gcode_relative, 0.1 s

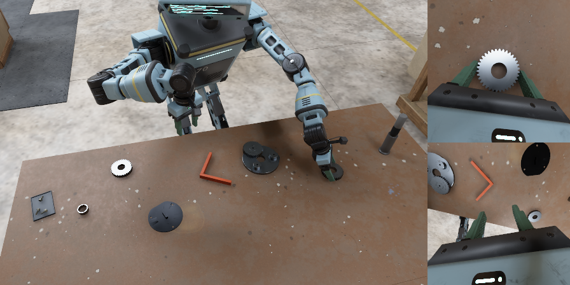R 503 -283 285, 0 0 -100, 26 -97 0, 57. L 753 237 18, 35 36 -86, 72 -69 0, 87. Base. Camera 1276 -578 1078, -61 31 -73, 47 88 -1

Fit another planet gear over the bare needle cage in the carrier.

T2 G91 G1 X0.0 Y-0.2 Z2.9 A0.0 B0.0 C0.0 S75.4
